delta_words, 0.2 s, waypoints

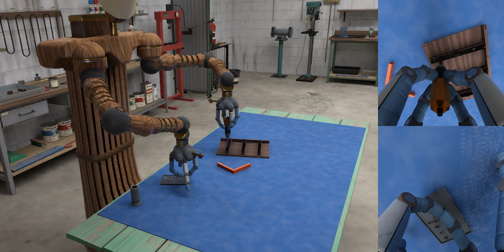R -52 832 1584, 1 100 0, -99 1 -17, 0, tips 0 -7 161, 129 0 170, 0 7 161, -130 0 170. L 208 694 1951, 2 100 -2, -26 2 97, 24, tips 0 21 179, 22 0 178, 1 -24 179, -21 -1 178. Base. Camera 866, -1 33 94, 100 3 0

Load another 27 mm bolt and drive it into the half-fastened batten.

R up 16 away 2 tipaway 0t500501499i499500500m500498498r500500500 L down 3 tipaway 0 close 15t501474484i469503481m501538474r531499480 B500500500
